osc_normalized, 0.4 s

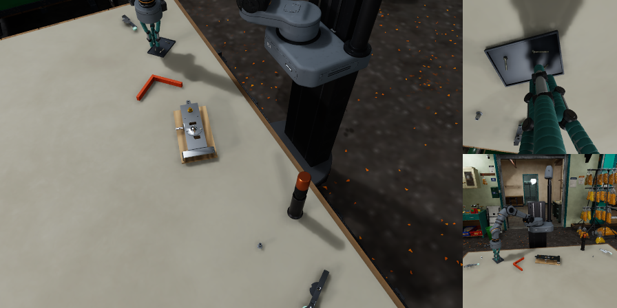R 465 -440 34, 1 -11 -99, 36 93 -10, 13. Base. Camera 743 882 1025, -25 -53 -81, -90 45 -2

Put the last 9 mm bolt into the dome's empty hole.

[0.001, 0.004, -0.078, -0.016, -0.003, 0.013, 0.79, 0.000, 0.000, 0.000]
